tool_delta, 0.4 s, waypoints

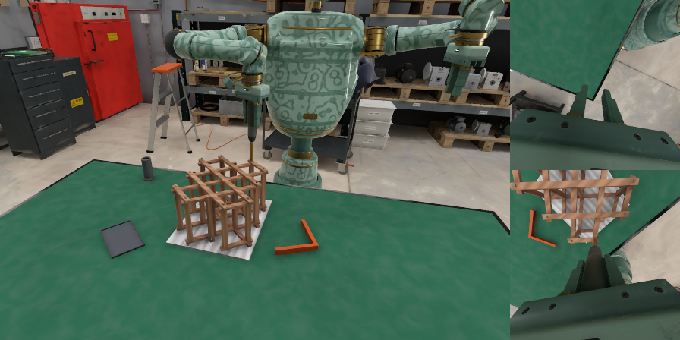R -4 310 932, 2 100 2, -72 0 69, 34. L 569 182 847, 0 100 0, 4 0 100, 26. Base. Camera 628, 1 47 88, 100 -2 0

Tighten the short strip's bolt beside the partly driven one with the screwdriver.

R500501499500500500490 L500499500
